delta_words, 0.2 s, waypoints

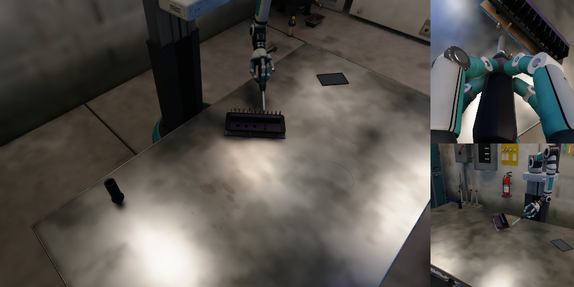R 221 868 1150, 5 56 -83, -96 26 12, 26, tips 0 -22 143, 17 -6 144, 8 17 143, -16 17 144, -23 -9 144. Base. Camera 973, -1 76 65, 100 1 0

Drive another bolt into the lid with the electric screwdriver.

R up 7 tipaway 0 close 15t497524484i472511477m486473478r519466470l537514470 B500500500
